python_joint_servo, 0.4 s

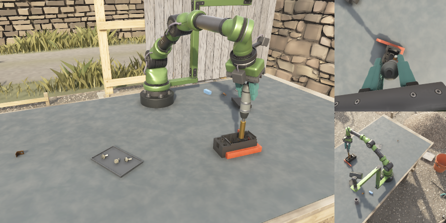R joints 0 51 7 41 -22 121 28, 525 112 212, -19 40 -90, 90 44 0, 31. Camera 1104 -386 493, -84 33 -43, 37 93 -1
arm.servo_j([0.000, 0.886, 0.118, 0.722, -0.384, 2.106, 0.491])
arm.gripper.move(0.031)

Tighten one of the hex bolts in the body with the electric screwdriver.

arm.servo_j([-0.042, 0.984, 0.112, 0.571, -0.440, 2.238, 0.478])
arm.gripper.move(0.000)
